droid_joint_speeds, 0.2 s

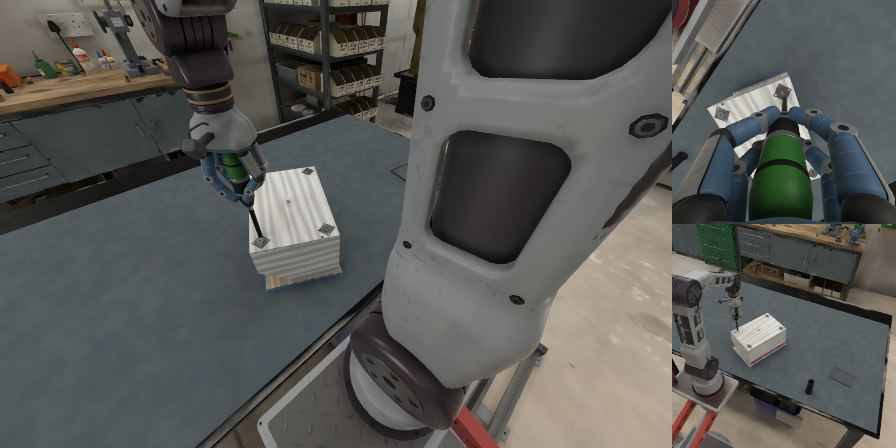R joints -6 0 120 0 62 -40, 678 41 297, -2 0 -100, 70 72 -2, 7, tips 20 -11 145, 18 12 146, -18 9 145, -18 -10 145. Torso joints 357. Base. Camera 292 138 569, 53 -45 -72, -65 -76 0

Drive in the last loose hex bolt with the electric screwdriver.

[-0.01, -0.09, -0.03, 0.00, 0.12, 0.01, 1.00, 0.000, 0.000, 0.000, 0.000, 0.000, 0.000, 0.000, 0.000, 0.000, 0.000, 0.000, 0.000, 0.000, 0.000, 0.000, 0.00]
